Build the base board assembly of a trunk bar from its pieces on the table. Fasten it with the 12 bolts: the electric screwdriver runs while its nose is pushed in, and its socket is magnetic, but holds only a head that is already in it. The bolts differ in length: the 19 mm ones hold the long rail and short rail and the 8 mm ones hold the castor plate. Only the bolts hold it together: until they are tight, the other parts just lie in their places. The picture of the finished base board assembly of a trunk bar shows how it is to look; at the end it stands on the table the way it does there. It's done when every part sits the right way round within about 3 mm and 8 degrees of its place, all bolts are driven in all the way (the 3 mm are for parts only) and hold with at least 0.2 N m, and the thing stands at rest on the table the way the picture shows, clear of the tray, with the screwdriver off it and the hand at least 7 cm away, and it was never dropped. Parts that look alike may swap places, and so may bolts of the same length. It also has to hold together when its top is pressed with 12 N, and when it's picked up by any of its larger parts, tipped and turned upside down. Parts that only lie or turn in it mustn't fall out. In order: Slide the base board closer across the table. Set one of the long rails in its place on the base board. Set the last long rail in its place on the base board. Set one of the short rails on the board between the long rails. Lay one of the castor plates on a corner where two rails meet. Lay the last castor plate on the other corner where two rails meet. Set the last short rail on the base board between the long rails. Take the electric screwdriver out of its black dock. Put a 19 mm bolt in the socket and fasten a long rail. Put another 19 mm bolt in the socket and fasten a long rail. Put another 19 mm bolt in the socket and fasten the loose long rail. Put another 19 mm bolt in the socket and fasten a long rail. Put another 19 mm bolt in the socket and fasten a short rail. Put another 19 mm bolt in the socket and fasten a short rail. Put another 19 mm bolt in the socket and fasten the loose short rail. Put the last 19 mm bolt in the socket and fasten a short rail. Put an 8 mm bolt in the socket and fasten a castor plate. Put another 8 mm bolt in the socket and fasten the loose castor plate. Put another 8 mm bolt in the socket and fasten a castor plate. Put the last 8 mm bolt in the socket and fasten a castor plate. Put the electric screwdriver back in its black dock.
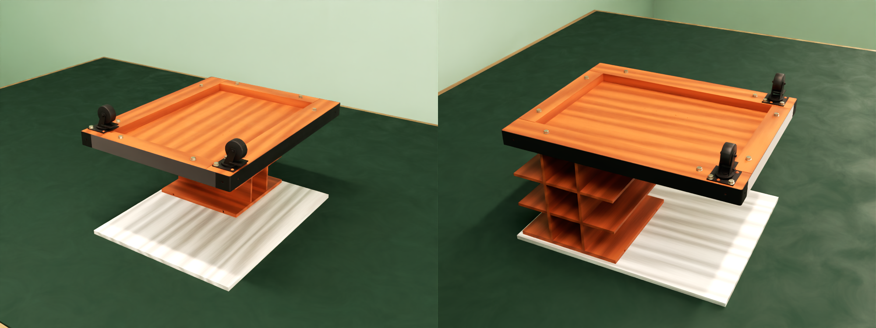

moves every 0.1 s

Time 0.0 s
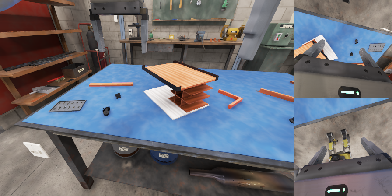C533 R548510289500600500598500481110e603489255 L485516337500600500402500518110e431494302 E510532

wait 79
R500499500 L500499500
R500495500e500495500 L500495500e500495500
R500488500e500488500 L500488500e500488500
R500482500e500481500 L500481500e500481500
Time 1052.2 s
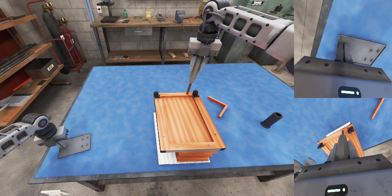C546 R557573367500600501598500478029e586527302 L394651316500600500596500530004e385573248 E500545

hold
hold
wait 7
L501502500500500500497
hold
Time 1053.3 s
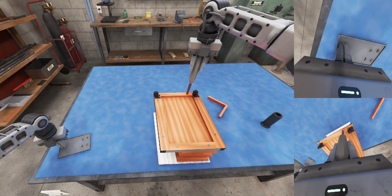C546 R557573367500600501598500478029e586527302 L394651316500600501596500530002e385573248 E500545

hold
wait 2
L500502501499500500504
Le503504499
L500502500500500500500
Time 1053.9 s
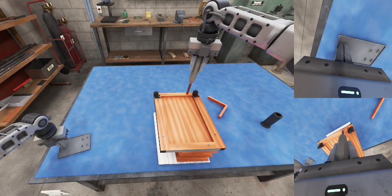C546 R557573367500600501598500478029e586527302 L394651316500600500596500530002e385574248 E500545

hold
hold
hold
L501502500
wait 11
L501501500
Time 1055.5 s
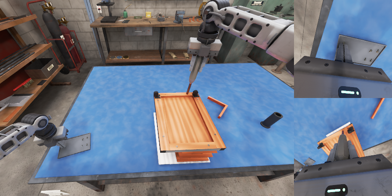C546 R557573367500600501598500478029e586527302 L394651316500600501596500530002e385574248 E500545

L501494500
L503485500499497499500
L508477501499489496500
L515476501499480493500
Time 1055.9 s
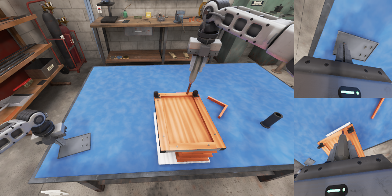C546 R557573367500600501598500478029e586527302 L397644316504600500592496540002e384572247 E500545

L522483502498471491500
L527491502496466489500
L529498502494464487500
L528500503493464487500
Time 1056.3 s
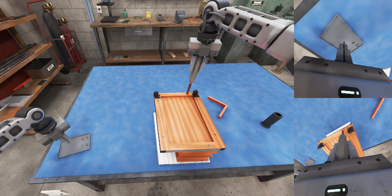C546 R557573367500600501598500478029e586527302 L408641316521598500560487579002e385575246 E500545

L528501503491464488500
R500508500 L529500504490465488500
R501502500 L529499504488466488500
R501494500 L529498503486466488500
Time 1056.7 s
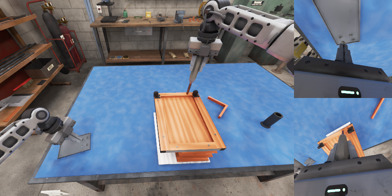C546 R557572367500600501598500478029e586526302 L420640317538593500511496599002e390581246 E500545

R500484501 L529498503485466488500
R499474500 L529498502484467488500e517516500
R494464496 L528498502482468488500
R488466492 L528499503481469487500
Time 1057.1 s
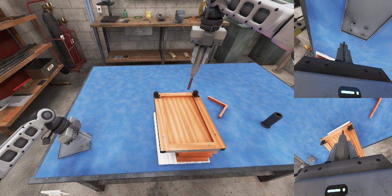C546 R556563367500600501598501478029e585522302 L431639318552585500470519594002e397587246 E500545

R476477485 L528499503479470488500
R465490477 L528499503478470488500
R459497472 L527498502477471488500
R458498470 L526499501475473488500
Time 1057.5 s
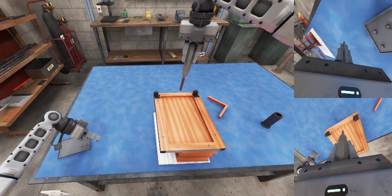C546 R542557358500600501598500478029e584519301 L442639319567575500441553562002e404592247 E500545

R459499470 L528499501474474488500
R459500470e492495502 L529499502473475488500
R460501470e490490502 L528498501472476488500
R461500471 L527497501471478487500
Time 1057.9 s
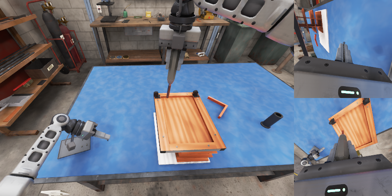C546 R523557344500600501598500478029e581518302 L456638320580560500441580505002e411597248 E500545

R460499472 L528497500470479487500
R458499473 L528497501469480488500
R457499473 L527497501468482488500
R459500473 L526497502467484488500
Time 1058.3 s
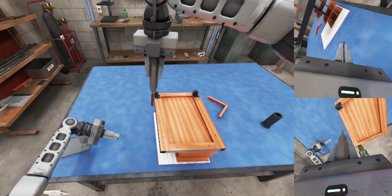C546 R507557334500600500598501478029e572516305 L466637320589546499458581458002e419600249 E500545

R461503473 L526497503466485488500
R464508474500500500500 L527496503466486488500
R470521478 L527497503465488488500
R478534484 L527497503465490488500
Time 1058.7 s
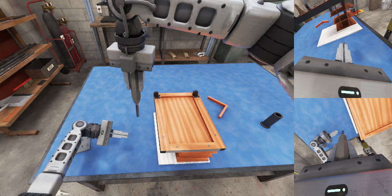C546 R491564322500600501598500478029e561517307 L479636321596526499486548413002e427602252 E500545

R489544492e494518503 L526498502465492488500
R498547497 L524498500466493489500
R502544500 L520498499472495491500
R502537500 L514498500480497493500
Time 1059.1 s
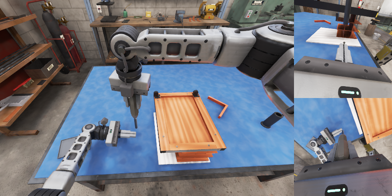C546 R489583321500600500598500478029e560526308 L488634321599511499498506400002e434603254 E500545

R501526500 L507499500489499496500
R499515500 L502500500
R499506500
hold
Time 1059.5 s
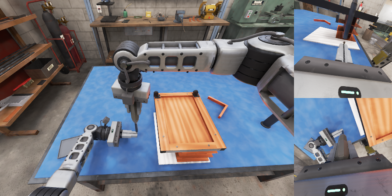C546 R489589321500600500598500478029e560530308 L490634321600509499499500400002e436602255 E500545

hold
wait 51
R500502500
R499506499
R499508499
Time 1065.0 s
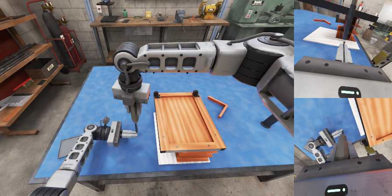C546 R489590321500600500598500478029e560531308 L490634321600509499499500400002e436603255 E500545

R500507499 L500499500
R501506499
R501506499
R501507500
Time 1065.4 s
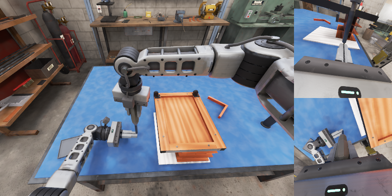C546 R489593321499600501598501478029e560532308 L490634321599510499499500400002e436603255 E500545

R500507500
R500507500
R500507499
hold
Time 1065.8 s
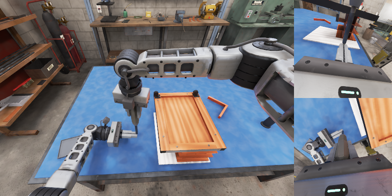C546 R489594321500600500598500478028e560533308 L490635321599510499499500400002e436603255 E500545

hold
R501500500
R500497500
R500497500
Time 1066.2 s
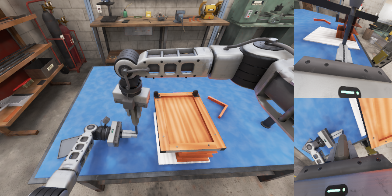C546 R489594321500600500598500478029e560532308 L490634321600510499499500400002e436602255 E500545

R500499500
hold
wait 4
L500500500500500500514
L500500500500500500510
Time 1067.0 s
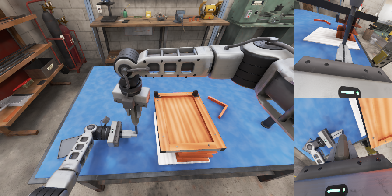C546 R489593321500600500598500478029e560532308 L490634321600509499499500400002e436603255 E500545

hold
hold
hold
hold
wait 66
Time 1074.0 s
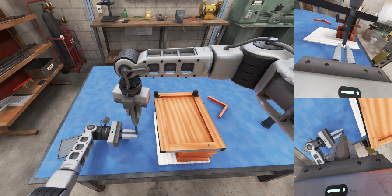C546 R489593321500600500598500478029e560532308 L490634321600509499499500400012e436602255 E500545

R500496500 L496500500
R499489501 L488499500
R499481501 L477499499502500503500
R499476499 L467500499507500509500
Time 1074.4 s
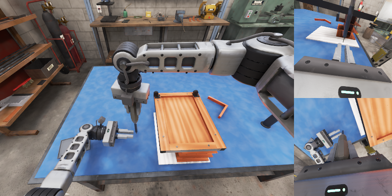C546 R489588321500600500598500478029e560530308 L483634321599513499499502400012e433602254 E500545

R499469498 L461501498512502515500
R499459498 L458501497516505522500
R500452499 L457502496519507527500
R501448499 L457502496520509528500
